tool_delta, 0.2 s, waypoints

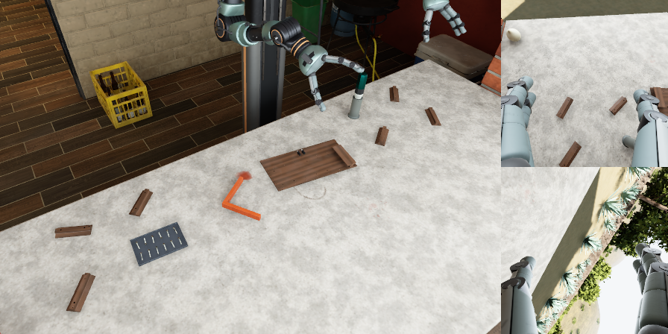R 251 608 932, 63 38 -67, 59 -80 10, 126, tips 0 -75 146, 12 74 147, -12 74 147. L 658 602 1252, 27 71 -65, -92 0 -38, 126, tips 0 75 145, 12 -74 147, -12 -74 147. Base. Camera 964, 0 70 71, 100 0 0

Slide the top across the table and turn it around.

R532484531516517487500t500500500i500500500m500500500 L500500500
